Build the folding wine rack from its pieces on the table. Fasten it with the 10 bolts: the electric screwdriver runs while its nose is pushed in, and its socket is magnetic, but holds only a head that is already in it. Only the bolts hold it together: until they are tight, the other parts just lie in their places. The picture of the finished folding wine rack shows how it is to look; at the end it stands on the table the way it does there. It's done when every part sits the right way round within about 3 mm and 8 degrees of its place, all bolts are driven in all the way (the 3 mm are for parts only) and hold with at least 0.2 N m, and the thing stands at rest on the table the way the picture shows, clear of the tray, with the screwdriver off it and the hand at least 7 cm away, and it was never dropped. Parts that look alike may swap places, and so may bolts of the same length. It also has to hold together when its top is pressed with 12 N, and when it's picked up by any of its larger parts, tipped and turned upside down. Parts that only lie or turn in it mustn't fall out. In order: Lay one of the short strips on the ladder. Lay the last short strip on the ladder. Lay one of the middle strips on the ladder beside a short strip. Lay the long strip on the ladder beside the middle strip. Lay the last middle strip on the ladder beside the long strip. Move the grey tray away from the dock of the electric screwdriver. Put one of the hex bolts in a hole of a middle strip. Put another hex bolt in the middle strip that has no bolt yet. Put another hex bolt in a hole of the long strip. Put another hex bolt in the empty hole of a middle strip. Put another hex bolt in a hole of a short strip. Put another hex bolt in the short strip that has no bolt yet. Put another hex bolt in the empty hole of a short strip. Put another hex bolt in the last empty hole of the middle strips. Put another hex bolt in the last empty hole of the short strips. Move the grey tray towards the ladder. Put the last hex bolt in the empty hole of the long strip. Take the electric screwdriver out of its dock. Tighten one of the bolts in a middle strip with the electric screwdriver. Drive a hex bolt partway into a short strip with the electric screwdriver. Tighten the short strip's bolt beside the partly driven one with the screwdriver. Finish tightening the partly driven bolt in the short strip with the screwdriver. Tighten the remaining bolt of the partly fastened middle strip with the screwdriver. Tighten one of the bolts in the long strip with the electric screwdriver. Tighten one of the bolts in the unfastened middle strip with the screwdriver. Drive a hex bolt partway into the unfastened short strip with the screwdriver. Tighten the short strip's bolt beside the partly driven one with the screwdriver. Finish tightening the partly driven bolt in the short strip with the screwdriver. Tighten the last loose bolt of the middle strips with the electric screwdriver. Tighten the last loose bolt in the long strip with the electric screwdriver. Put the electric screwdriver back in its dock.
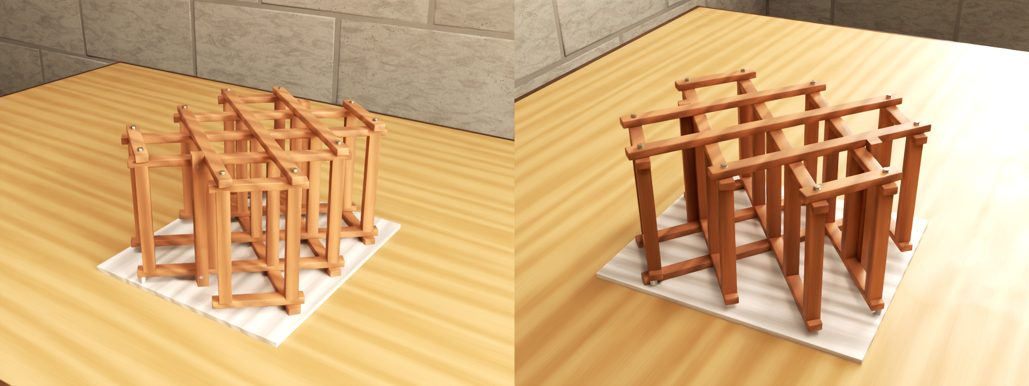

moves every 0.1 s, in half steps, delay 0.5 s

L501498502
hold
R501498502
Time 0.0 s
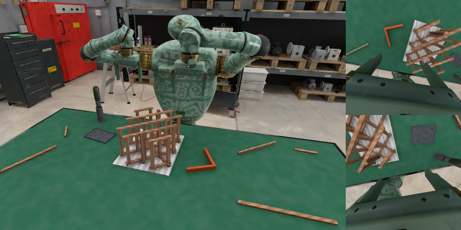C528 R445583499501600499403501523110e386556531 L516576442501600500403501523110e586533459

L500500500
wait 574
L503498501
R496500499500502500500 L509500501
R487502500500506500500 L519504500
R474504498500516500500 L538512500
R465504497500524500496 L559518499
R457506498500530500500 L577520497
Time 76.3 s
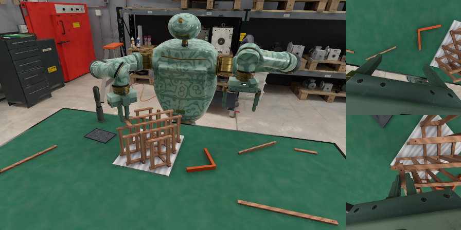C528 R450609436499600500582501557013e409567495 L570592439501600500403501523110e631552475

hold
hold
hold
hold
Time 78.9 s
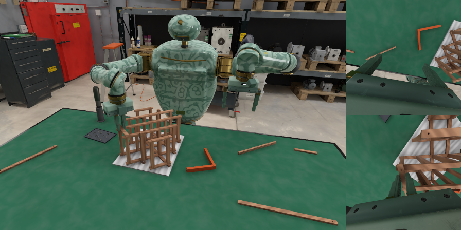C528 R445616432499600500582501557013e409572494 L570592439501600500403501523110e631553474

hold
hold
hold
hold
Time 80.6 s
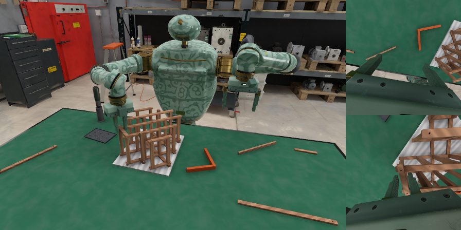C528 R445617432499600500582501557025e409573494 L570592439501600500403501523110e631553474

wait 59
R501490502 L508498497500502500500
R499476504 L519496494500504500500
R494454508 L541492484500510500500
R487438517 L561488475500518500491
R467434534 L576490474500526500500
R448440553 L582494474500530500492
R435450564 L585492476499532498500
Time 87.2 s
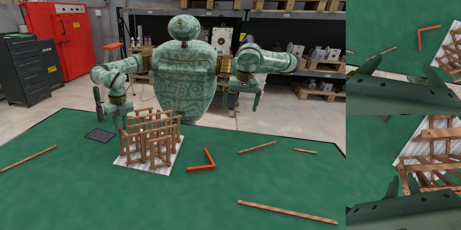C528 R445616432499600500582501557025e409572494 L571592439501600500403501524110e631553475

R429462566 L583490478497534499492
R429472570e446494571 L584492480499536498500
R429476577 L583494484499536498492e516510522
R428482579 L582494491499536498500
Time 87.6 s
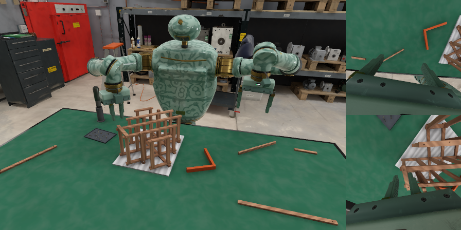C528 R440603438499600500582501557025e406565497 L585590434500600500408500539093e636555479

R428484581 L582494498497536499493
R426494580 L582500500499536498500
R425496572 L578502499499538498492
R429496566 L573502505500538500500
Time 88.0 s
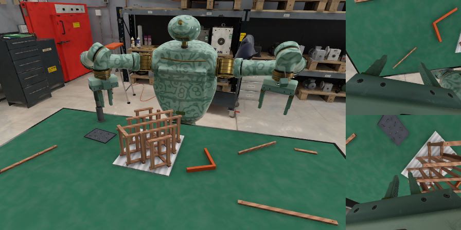C528 R426596452499600499582501557025e394561511 L603589429500600500421500561077e640559484

R438496561 L573502511500536500492
R453498550 L573504516499536498500
R464500537 L571508516499536498492
R476500523 L568514519499536498500
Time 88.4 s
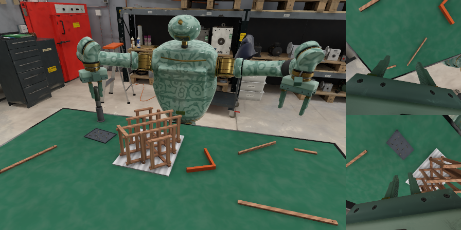C528 R410593468499600499582501557025e385561530 L620588428500600500440500580062e644562489

R486500515 L568520526499538498494
R494500508500500500500 L565526531499538498500
L560534533500536500500
L556544536500536500500
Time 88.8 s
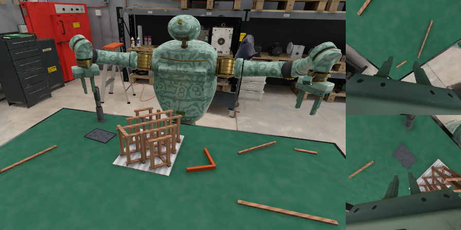C528 R398593480499600499582501557025e381562545 L636589430500600500465500594046e647564494

L553554539500536500500
R501498502 L549566540500532500500
L545578540499530498500
L537586536499524498500e508526548
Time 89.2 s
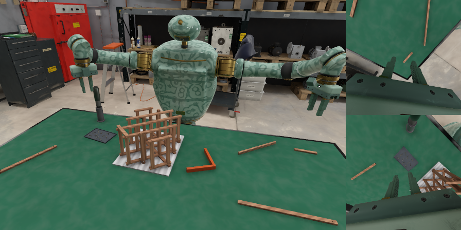C528 R395593483499600499582501557025e381563549 L650594436500600499492501600040e650567501

L529596535500520500500
L520598527498514501500
L515594520498510501500e501520527
Re500496500 L509594514
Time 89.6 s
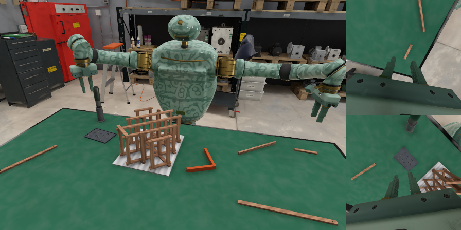C528 R395593483499600500582501557025e381563549 L662607444500600500516500599040e653571511

L502588506e499512503
Re501492502 L501570502
L503556501e498508494
L500534500
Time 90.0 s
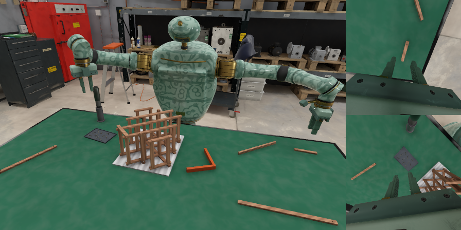C528 R395593483499600499582501557025e381564549 L667628450500600500529500596040e654576520

L497522503
L496508501
hold
hold
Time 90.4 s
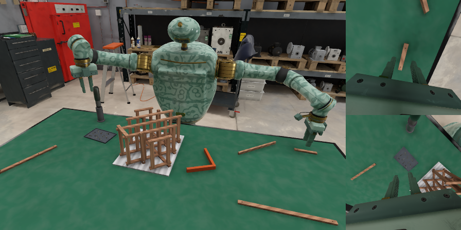C528 R395593483499600500582501557025e381564549 L668645451500600500531500595040e654578521

hold
hold
hold
hold
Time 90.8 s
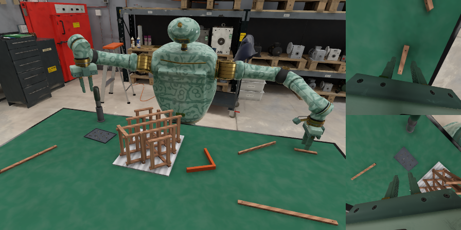C528 R395593483499600499582501557025e381564549 L668649452500600500531500595040e654579521

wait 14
L501500502
L501504502
L501508502
L501516502
L499522503
L498522501
L500518500
L501512502
L501510502500500500494
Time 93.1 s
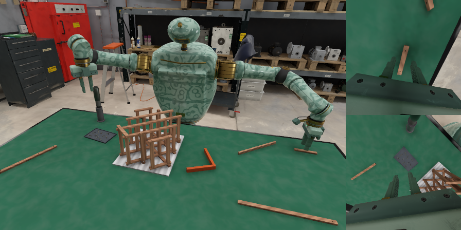C528 R395593483499600500582501557025e381564549 L668651452500600500531500595040e654579520

L500508500
hold
hold
L500500500500500500466
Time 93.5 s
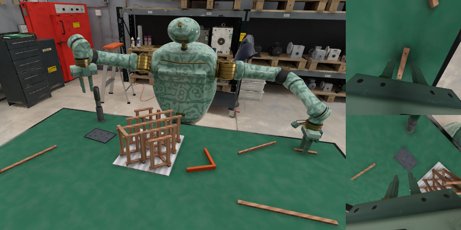C528 R395593483499600500582501557025e381564549 L668655452500600500531500595040e654579519

hold
L500500500
hold
hold
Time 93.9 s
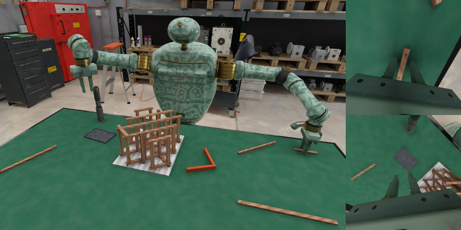C528 R395593483499600500582501557025e381564549 L668657452500600500531500595034e654579518

hold
hold
hold
hold
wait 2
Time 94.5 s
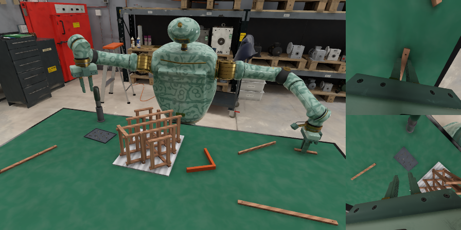C528 R395593483499600500582501557025e381564549 L668657452500600500531500595013e654579518

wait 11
L501494502
L499482503
L499462503
L499438503
L489422504500502500500
L470414504500504500500e501500521
L448414507500504500500
L429422507503506501500
L415434510503508501500
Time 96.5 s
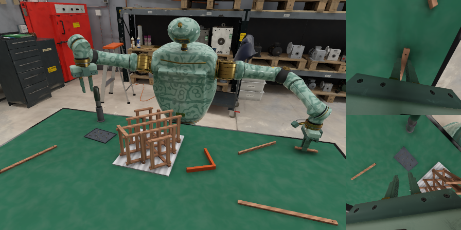C528 R395593483499600500582501557025e381564549 L668653452500600500531500595013e654578520

L407442512503510501500
L404448516501512502500e501494497
Re500498500 L403456512501512502500
L404462509501510502500
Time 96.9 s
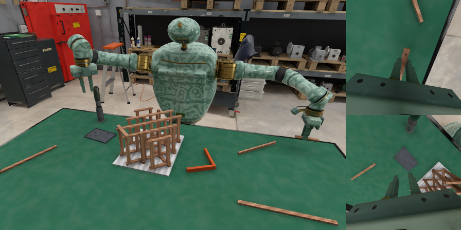C528 R396593483499600500582501557025e381564549 L662635453500600499532501595013e654578525

L398466509503512501500
L393462509503512501500
L396466512503512501500
L397470514501512502500
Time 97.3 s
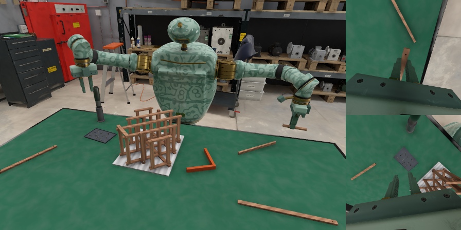C528 R395593483499600500582501557025e381563549 L643622455501600499539501592013e654575526

L394472517501512502500
L390472518501514502500
L390476518503514501500
L390480518503512501500
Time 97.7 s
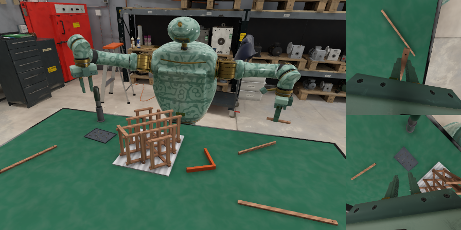C528 R395593483499600500582501557025e381564549 L622614457501600499546500589013e654573520

L390480518501512502500
L388480519501512504500
L388484519501514502500
L390488518501514502500
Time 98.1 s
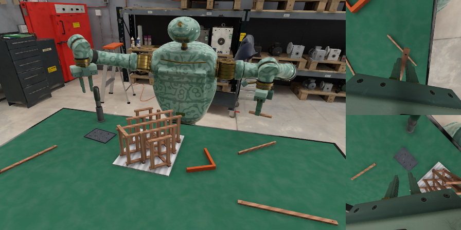C528 R395593483499600500582501557025e381564549 L597607460501600499556501583013e650571501

L389488521501512502500e408470409
L388488519503512501500
L389492514501512502500
L388494512501512502500
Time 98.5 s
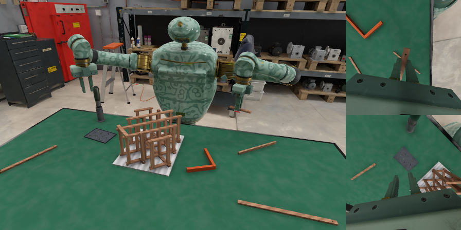C528 R395593483499600500582501557025e381564549 L576603463501600499562501579013e642569484

L389494514501512502500
L389494516501512502500
L391494516501512502500
L393498515501512502500e387502477
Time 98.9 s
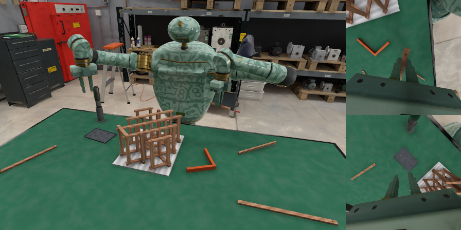C528 R395593483499600500582501557025e381563549 L550601467501600499570500572013e616562460

L398506516499512503500
L402514516499512503500
L411520517501510502500
L429530515501506502500
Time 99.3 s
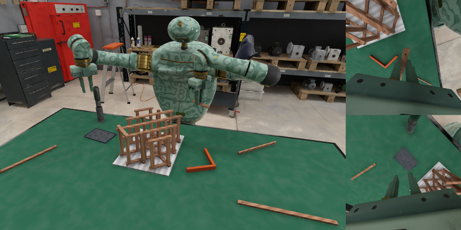C528 R395593483499600500582501557025e381563549 L530600469501600499575500566013e597559452

L456540508499504503500
L479542505e478544497
L493532504
L499516503
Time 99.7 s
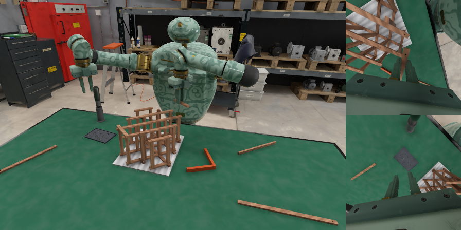C528 R395593483499600500582501557025e381564549 L508601472501600499581500559013e574559449

hold
L501502502
hold
hold
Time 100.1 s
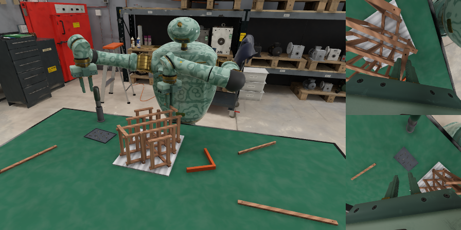C528 R395593483499600500582501557025e381564549 L497608474500600499583501556013e563566449

hold
hold
hold
hold
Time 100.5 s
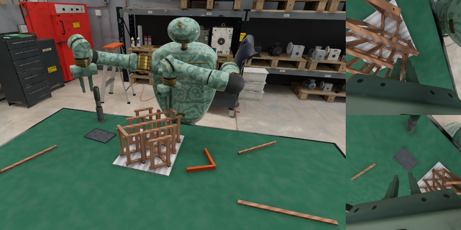C528 R395593483499600500582501557025e381564549 L497610474500600499583501556013e563568449

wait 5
L503500503
L508500506
L513500508
L516502511502500499500
L516504511
L516506509
L511508509
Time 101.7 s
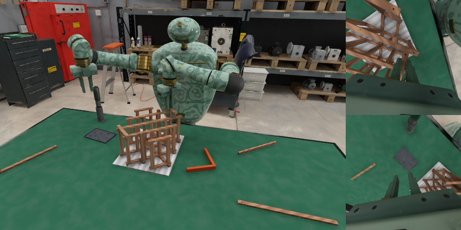C528 R395593483499600500582501557025e381564549 L497611474500600499583501556013e563568449

L508510506
L505512503
L503510501
L501508502
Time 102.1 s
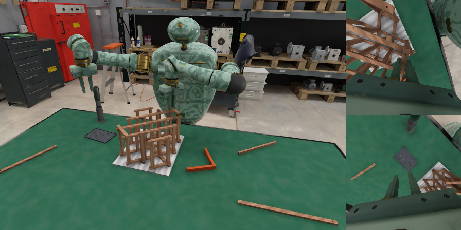C528 R395593483499600500582501557025e381564549 L500611476500600500583500556013e566568449

L501506504
L501506504
L501506502
hold
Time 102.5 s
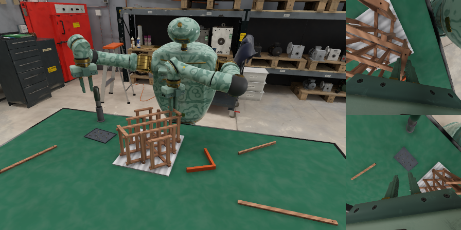C528 R395593483499600500582501557025e381564549 L502614477500600500583500556013e567570448

hold
L500500500
hold
hold
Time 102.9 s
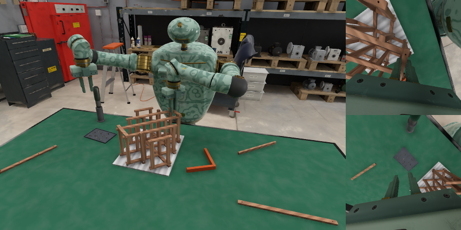C528 R395593483499600500582501557025e381564549 L502615477500600500583500556013e567571448

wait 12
L503498501
hold
L502500499
hold
L503500501
L503500501
hold
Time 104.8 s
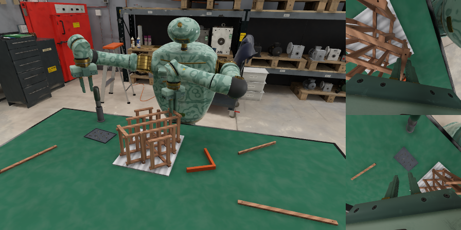C528 R395593483499600500582501557025e381564549 L502616477500600500583500556013e567572448

hold
hold
hold
hold
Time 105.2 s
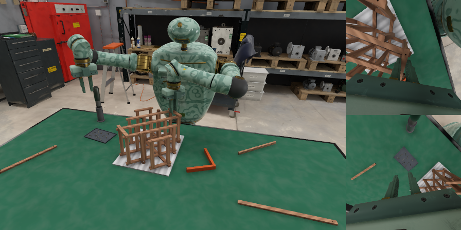C528 R395593483499600500582501557025e381564549 L503616477500600500583500556013e567572448

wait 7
L500498500
hold
hold
hold
L501500502
hold
L501502502
hold
L500500500500498500500
hold
hold
hold
hold
hold
hold
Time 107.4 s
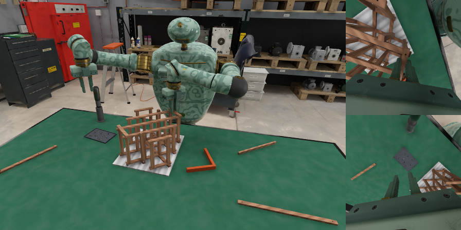C528 R395593483499600500582501557025e381564549 L503616477500600500582500557013e567572448

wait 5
L498498501
hold
L499500503500502500500
hold
L499500503
hold
hold
hold
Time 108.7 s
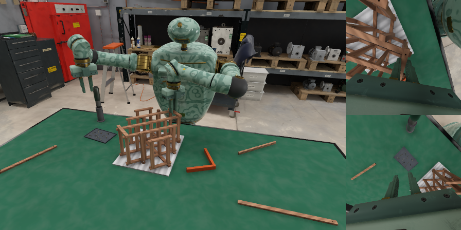C528 R395593483499600500582501557025e381564549 L502616477500600500582500557013e567571448

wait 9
L500500500500500500514
L500500500500500500513
hold
hold
hold
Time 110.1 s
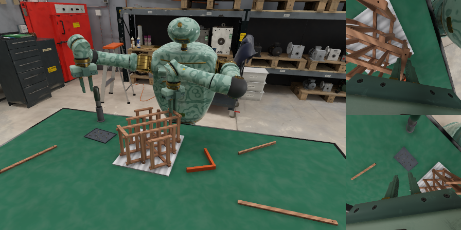C528 R395593483499600500582501557025e381564549 L502616477500600500583500556013e567572448

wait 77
L501500502500500500474
hold
hold
hold
hold
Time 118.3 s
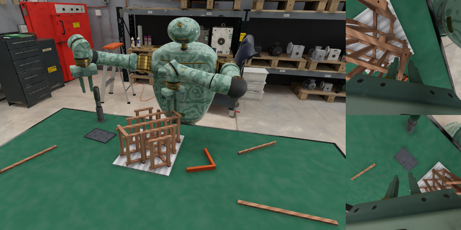C528 R395593483499600500582501557025e381564549 L502616477500600500583500556026e567572448

L502498499
hold
L502498499
L502498499
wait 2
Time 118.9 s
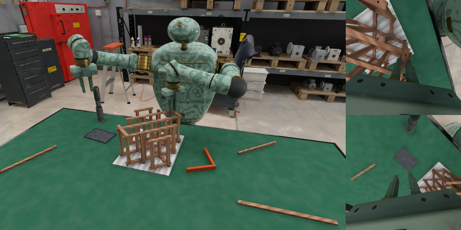C528 R395593483499600500582501557025e381564549 L502616477500600500583500556013e567572448

L500500500
hold
hold
hold
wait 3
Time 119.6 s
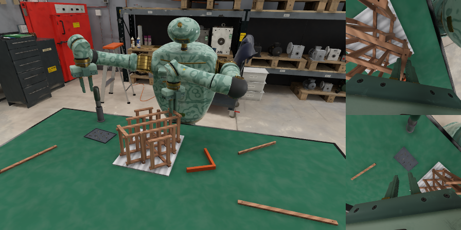C528 R395593483499600500582501557025e381564549 L502616477500600500583500556013e567572448

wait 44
L501498504
hold
L503500503
hold
L503500501
hold
hold
hold
hold
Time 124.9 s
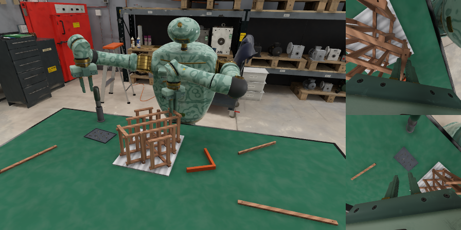C528 R395593483499600500582501557025e381564549 L502616477500600500583500556013e567572448

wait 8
L500498500
hold
hold
L501500502
hold
hold
L498500501
hold
hold
hold
hold
hold
